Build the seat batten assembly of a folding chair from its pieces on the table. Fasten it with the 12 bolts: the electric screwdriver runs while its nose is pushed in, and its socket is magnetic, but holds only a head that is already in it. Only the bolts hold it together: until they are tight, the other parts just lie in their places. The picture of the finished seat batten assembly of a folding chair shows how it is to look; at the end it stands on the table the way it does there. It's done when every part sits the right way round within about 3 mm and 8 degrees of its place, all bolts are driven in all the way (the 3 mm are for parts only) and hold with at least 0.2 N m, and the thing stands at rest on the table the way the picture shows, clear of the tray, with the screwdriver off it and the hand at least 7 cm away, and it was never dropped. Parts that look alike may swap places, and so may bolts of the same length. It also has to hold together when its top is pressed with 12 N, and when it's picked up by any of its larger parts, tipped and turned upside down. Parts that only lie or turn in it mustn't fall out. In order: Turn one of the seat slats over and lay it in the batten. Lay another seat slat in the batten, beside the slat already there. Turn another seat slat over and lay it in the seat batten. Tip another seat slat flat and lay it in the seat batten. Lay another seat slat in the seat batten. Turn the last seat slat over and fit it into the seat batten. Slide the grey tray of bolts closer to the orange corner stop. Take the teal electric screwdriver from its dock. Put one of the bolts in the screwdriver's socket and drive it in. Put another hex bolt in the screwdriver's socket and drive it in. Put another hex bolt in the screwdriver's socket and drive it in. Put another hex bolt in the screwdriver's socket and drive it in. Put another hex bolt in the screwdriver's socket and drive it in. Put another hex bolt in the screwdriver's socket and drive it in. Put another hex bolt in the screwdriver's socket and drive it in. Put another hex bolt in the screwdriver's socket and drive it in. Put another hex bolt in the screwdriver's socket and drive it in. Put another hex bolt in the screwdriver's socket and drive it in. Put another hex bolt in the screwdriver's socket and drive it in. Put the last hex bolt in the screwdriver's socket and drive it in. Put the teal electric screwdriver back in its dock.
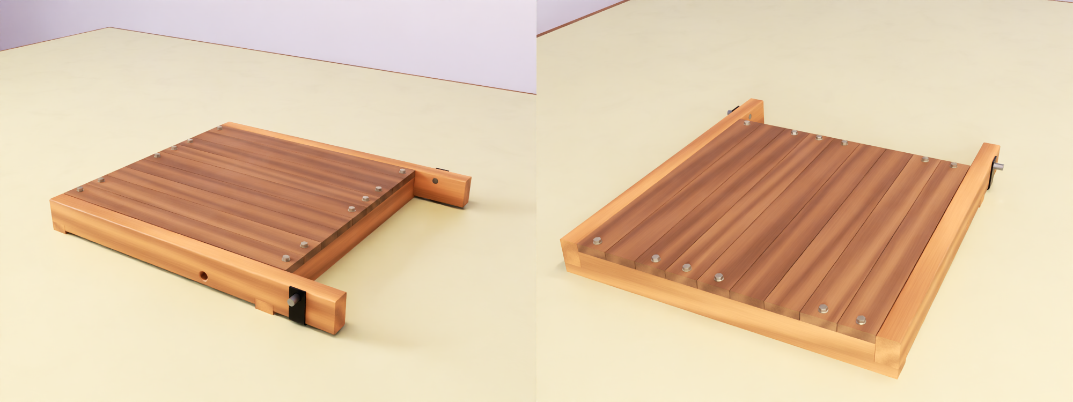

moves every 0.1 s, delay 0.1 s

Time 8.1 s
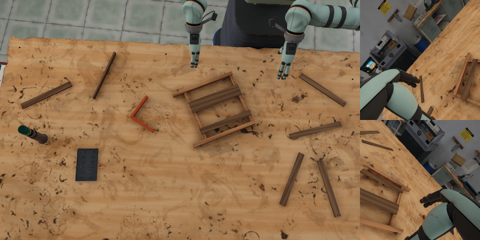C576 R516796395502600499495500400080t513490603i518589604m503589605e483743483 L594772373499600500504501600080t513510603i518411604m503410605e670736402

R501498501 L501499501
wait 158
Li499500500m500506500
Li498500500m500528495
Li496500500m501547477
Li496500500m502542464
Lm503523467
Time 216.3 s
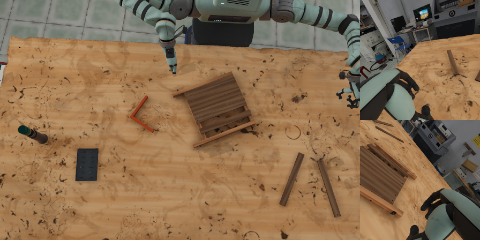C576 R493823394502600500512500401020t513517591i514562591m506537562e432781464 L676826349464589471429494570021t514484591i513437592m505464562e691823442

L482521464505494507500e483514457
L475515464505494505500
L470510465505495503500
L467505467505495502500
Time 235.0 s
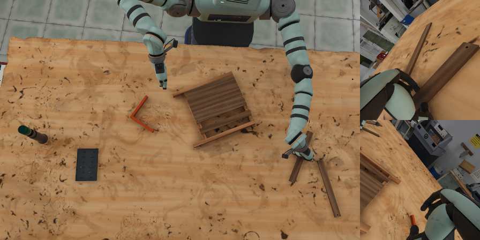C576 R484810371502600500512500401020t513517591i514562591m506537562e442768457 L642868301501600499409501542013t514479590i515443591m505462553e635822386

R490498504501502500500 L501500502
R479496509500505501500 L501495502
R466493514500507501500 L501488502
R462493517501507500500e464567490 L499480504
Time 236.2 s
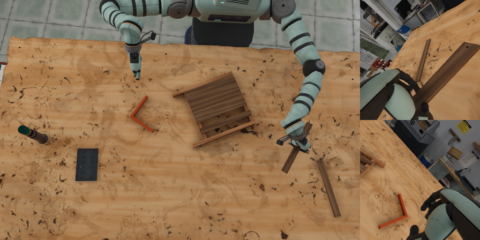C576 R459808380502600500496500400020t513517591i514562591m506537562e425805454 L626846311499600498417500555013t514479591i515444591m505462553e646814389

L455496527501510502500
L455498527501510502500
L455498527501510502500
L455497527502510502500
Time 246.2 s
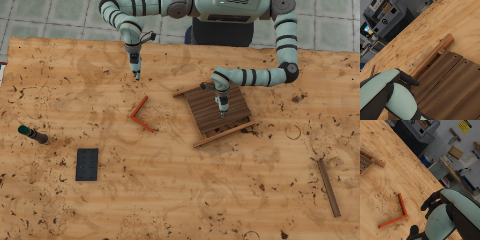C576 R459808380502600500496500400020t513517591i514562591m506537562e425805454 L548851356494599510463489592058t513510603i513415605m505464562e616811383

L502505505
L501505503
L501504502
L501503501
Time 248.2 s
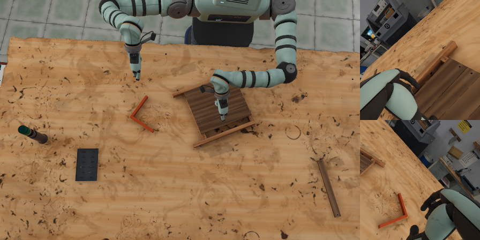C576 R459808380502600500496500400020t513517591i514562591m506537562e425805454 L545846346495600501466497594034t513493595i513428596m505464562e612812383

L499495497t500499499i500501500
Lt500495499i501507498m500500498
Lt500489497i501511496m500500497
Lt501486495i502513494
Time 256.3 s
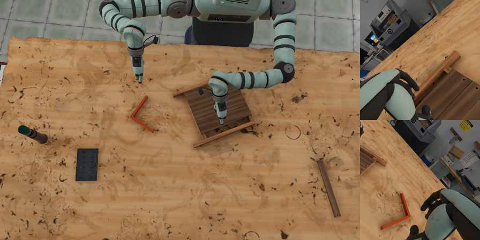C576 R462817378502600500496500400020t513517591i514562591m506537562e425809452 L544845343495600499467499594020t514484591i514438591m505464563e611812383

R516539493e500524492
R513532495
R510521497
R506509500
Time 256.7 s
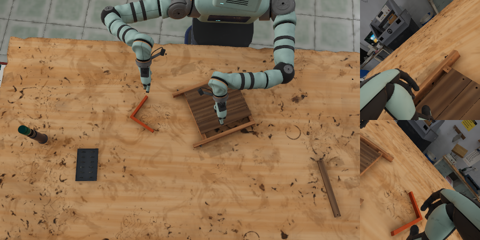C576 R468832375502600500496501400020t513517591i514562591m506537562e425817450 L544845343495600499467499594020t514484591i514438591m505464563e611812383

hold
R501499501
hold
hold
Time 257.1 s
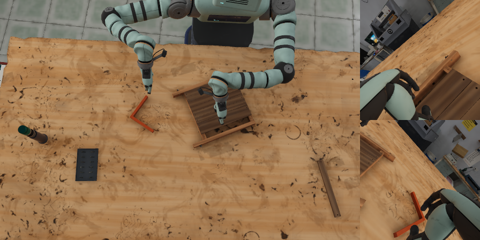C576 R468833375502600500496500400020t513517591i514562591m506537562e425817450 L544845343495600499467499594020t514484591i514438591m505464563e611812383

hold
R500498502 B500502500
B500511500
B500525500
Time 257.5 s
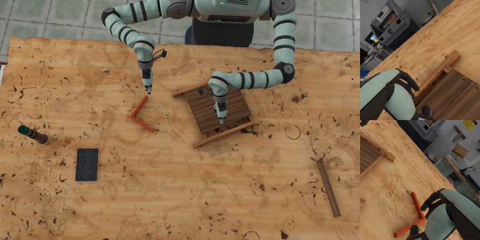C576 R469834375502600500496500400020t513517591i514562591m506537562e427817450 L545845343495600499467500594020t514484591i514438591m505464563e614812383

B500538500
B500548500
B500555500
B500558500
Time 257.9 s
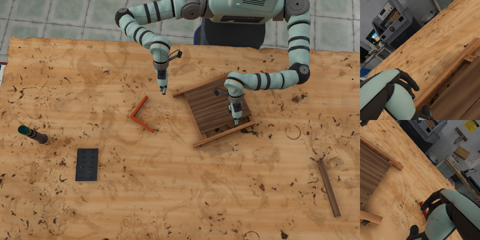C576 R491833374502600500496500400020t513517591i514562591m506537562e448817449 L567845342495600499467499594020t514484591i514438591m505464563e634812382

L499498501499500500500 B500557500
B500553500
B500545500
B500533500
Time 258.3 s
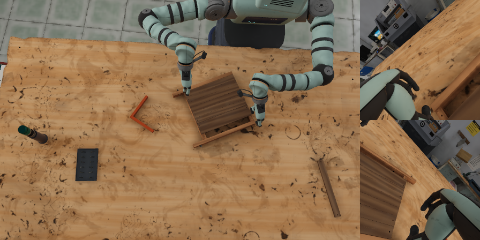C576 R514833373502600500496500400020t513517591i514562591m506537562e471818448 L590845341494600498467500594020t514484591i514438591m505464563e657812381

L499499502 B500519500
hold
hold
hold
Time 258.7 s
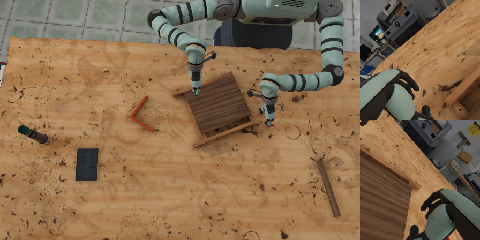C576 R518833373502600500496500400020t513517591i514562591m506537562e476818448 L595845341495600498467500594020t514484591i514438591m505464563e662812381

L501498501
hold
hold
hold
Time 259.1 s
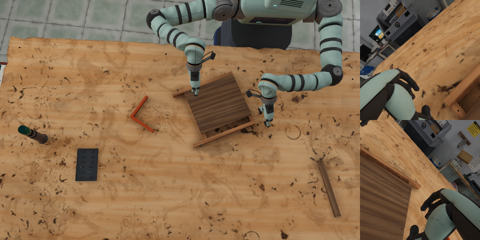C576 R518833373502600500496500400020t513517591i514562591m506537562e475817448 L595845341495600498467500594020t514484591i514438591m505464563e662812381

hold
hold
hold
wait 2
Lt500501500i500499501
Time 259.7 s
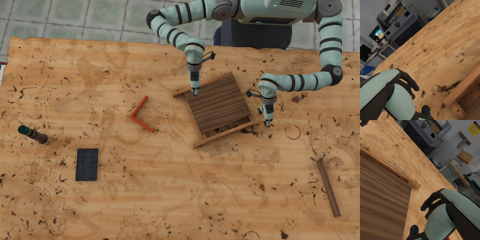C576 R518833373502600500496500400020t513517591i514562591m506537562e475817448 L594845341495600498467500594020t514484591i514438591m505464563e662812381

L503499500500501500500
L506499499499503499500i500499500
L512500496498507498500
L517501493498510496500
L522501491498512495500
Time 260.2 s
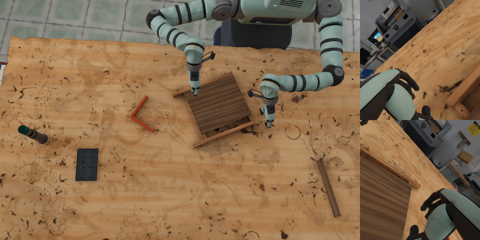C576 R518833373502600500496500400020t513517591i514562591m506537562e475818448 L599846339498600496476503597022t514485591i514437591m505464563e667815381

L526501489497515495500
L527501488496516494500
L528500487496516494500
L528499486497517494500
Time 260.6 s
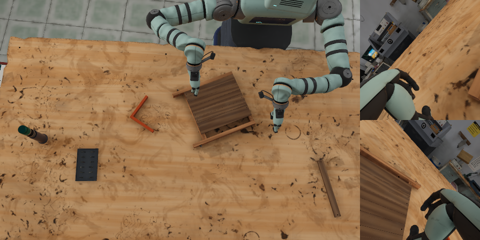C576 R518833373502600500496500400020t513517591i514562591m506537562e475818448 L609847334505600492497509600022t514485591i514437591m505464563e679820382

L528499486497517494500
L527500487496516494500
L527502488496516494500
L527502487497517494500
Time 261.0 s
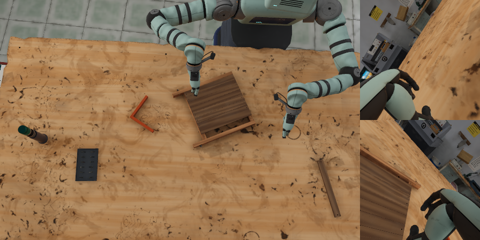C576 R518833373502600500496500400020t513517591i514562591m506537562e475818448 L621847327511598484524513596022t514485591i514437591m505464563e691822385

L528501486497517494500
L528500486496516495500
L527500486496516495500
L527500487497517494500
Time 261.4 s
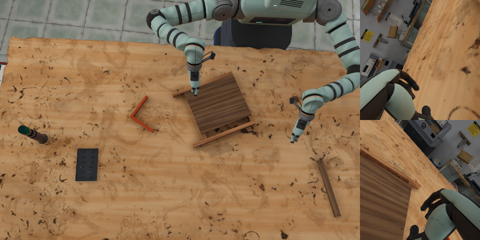C576 R518833373502600500496500400020t513517591i514562591m506537562e475818448 L633848320515596476548514586022t514485591i514437591m505464563e701824390

L528501488497517494500
L528502488496516494500
L528502488496516494500
L529501488496517494500
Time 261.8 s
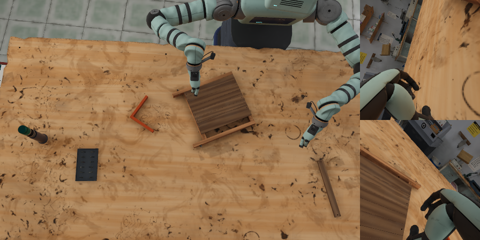C576 R518833373502600500496500400020t513517591i514562591m506537562e475818448 L646850314516593467570513570022t514485591i514437591m505464563e708824394

L529501488497517494500
L529502488497516494500
L528502487496516494500
L527504487496517494500
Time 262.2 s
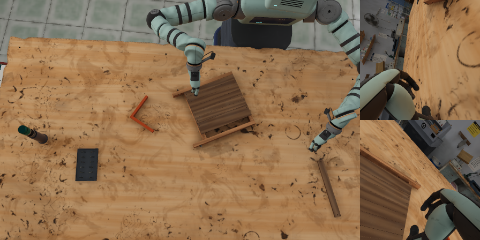C576 R518833373502600500496500400020t513517591i514562591m506537562e475818448 L658851307515590459586508550022t514485591i514437591m505464563e711825396

L526506488496517494500
L522506490496514494500
L518507493497512495500
L513505496498509496500
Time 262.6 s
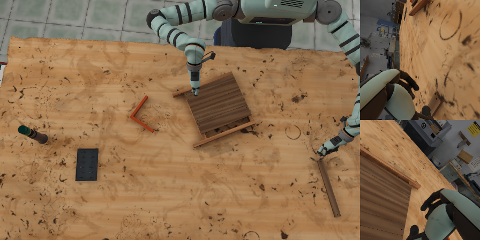C576 R518833373502600500496500400020t513517591i514562591m506537562e475818448 L669854301512586451596503528022t514485591i514437591m505464563e709827395

L508502498499505498500
L504500499499502499500
hold
hold
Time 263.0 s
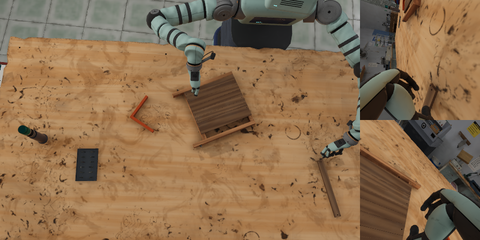C576 R518833373502600500496500400020t513517591i514562591m506537562e475818448 L672855300510585449598501521022t514485591i514437591m505464563e708828394

hold
hold
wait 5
L499501499
L497503496
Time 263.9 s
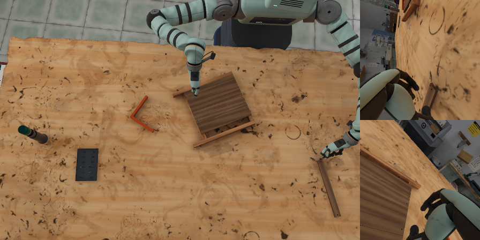C576 R518833373502600500496500400020t513517591i514562591m506537562e475818448 L672856299510585449598501521022t514485591i514437591m505464563e708828394

L493507492500501499500
L490510488
L489511487
L489511487
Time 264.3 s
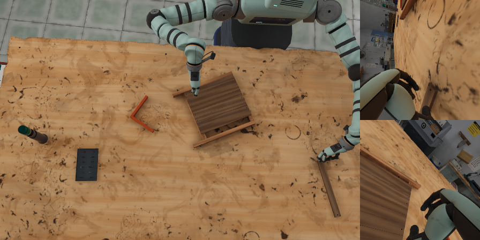C576 R518833372502600500496500400020t513517591i514562591m506537562e475818448 L668861294510585449598500520022t514485591i514437591m505464563e700829390

L492511491
L496510496
L499508500
L500506502
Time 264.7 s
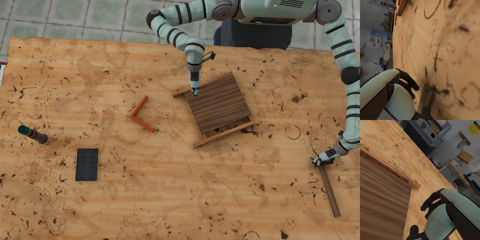C576 R518833373502600500496500400020t513517591i514562591m506537562e475818448 L666866291511585449598500520022t514485591i514437591m505464563e694830388

L500504502
L500502502
hold
hold
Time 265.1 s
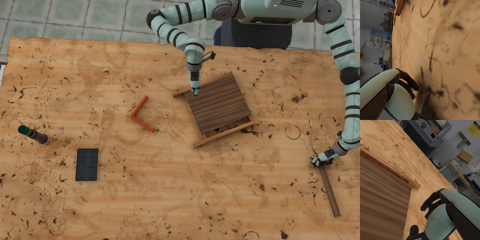C576 R518833373502600500496500400020t513517591i514562591m506537562e475818448 L665867291511585449598500520022t513485591i514437591m505464563e694831388

Lt501495500i501504501
Lt500496499i500503499m500500499
Lt501492498i501507498m500500497
Lt501489497i502511496
Lm500500497
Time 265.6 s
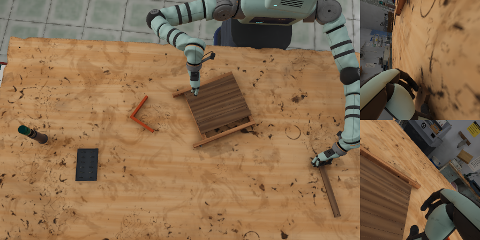C576 R518833373502600500496500400020t513517591i514562591m506537562e475818448 L665868291511585449598500520013t514479589i514441590m505464561e694831388

Lt501491498i501508498m500500497
Li501509498
L501499501t501491497i502510497m500500497
L501499501t501490496i502511496
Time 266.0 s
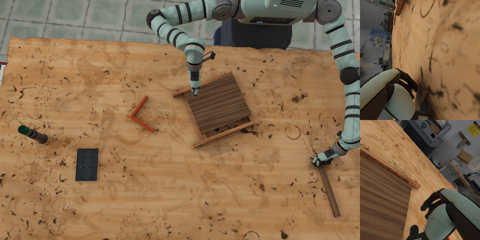C576 R518833373502600500496500400020t513517591i514562591m506537562e475818448 L665867291511585449598500520012t514477590i514442590m505463557e693831388

Lm500500497
hold
L500499505m500500498
L499498511501500501500m500499498
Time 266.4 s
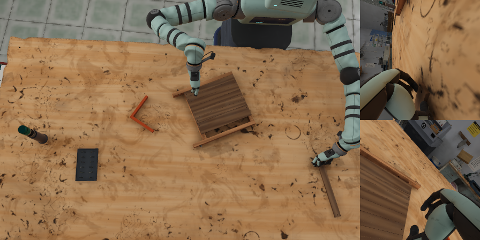C576 R518833373502600500496500400020t513517591i514562591m506537562e475818448 L665867291511585449598500520012t514477590i515442591m505463554e694831388

L497497519502501501500
L496496526502500501500
L495497530504500501500
L494497532506501501500e520498511
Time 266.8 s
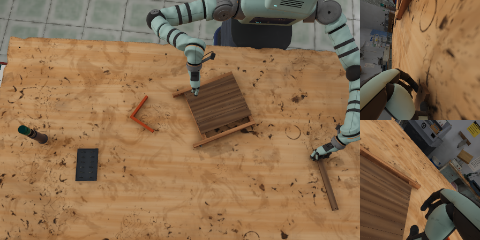C576 R518833373502600500496500400020t513517591i514562591m506537562e475818448 L663867301510587452598500520012t514477590i515442591m505462553e705833394

L493497531508500502500
L493497530509500503500
L494498530511501503500
L493498530513501503500
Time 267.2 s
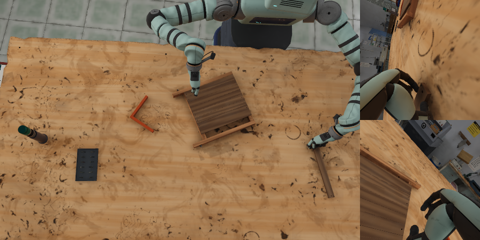C576 R518833373502600500496500400020t513517591i514562591m506537562e475818448 L660867315507593464598500520012t514477590i515443591m505462553e712831398

L493498529514500503500
L493498530516500503500
L494499529517500504500
L495499527517500504500
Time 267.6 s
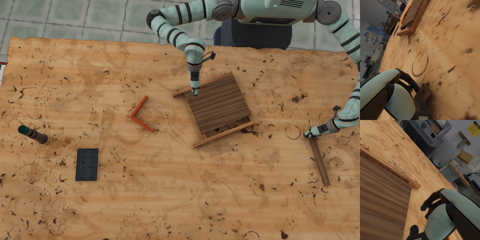C576 R518833373502600500496500400020t513517591i514562591m506537562e475818448 L657867328503599485598500520012t514477590i515443591m505462553e715829400

L496499521514501503500
L497498515509501502500t501491497i501509497
L498499508505500501500t500496499i500504499
L500499503t500501500i500499500
